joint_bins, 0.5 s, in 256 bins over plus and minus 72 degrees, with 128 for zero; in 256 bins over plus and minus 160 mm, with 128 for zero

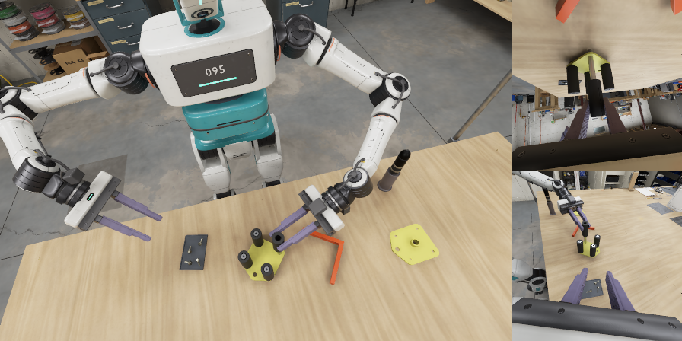R joints 55 88 -56 121 -66 51 -38, 431 -245 239, 34 62 -70, 87 -48 0, 44. L joints 48 52 -69 97 -51 33 -74, 505 64 140, 26 -89 -37, 96 28 0, 32. Torso joints 363. Base. Camera 712 31 799, -56 2 -83, 19 98 -11

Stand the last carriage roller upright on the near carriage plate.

128 128 128 128 128 128 128 87 118 122 132 118 131 129 114 0 128 128 128 128
